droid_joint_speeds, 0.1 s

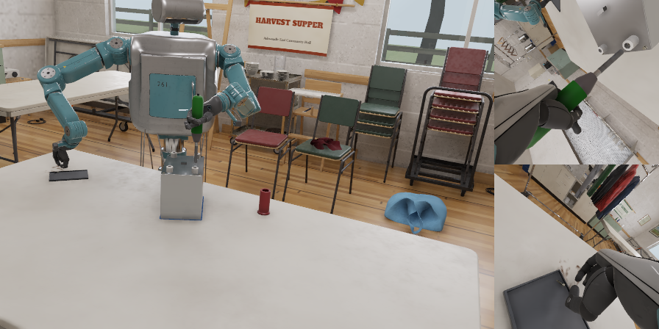R joints 50 61 -85 96 -118 100 0, 288 -442 784, -5 -4 -100, -73 -67 7, 3, tips 17 34 106, 18 61 107, 7 43 74. L joints 58 16 -26 68 73 -47 -130, 728 114 1107, 97 -17 -19, 20 97 16, 0, tips 18 -62 117, 22 -68 124, 5 -38 120. Torso joints 350. Base. Camera 2086 132 1459, -94 10 -33, 9 99 7

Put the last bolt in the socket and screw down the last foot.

[0.00, -0.06, -0.01, -0.20, -0.03, -0.07, -0.12, 0.97, 0.000, 0.000, 0.000, 0.000, 0.000, 0.000, 0.000, 0.000, 0.000, 0.00, 0.00, 0.00, -0.01, 0.00, 0.00, 0.00, 1.00, 0.000, 0.000, 0.000, 0.000, 0.000, 0.000, 0.000, 0.000, 0.000, 0.000, 0.000, 0.000, 0.00]
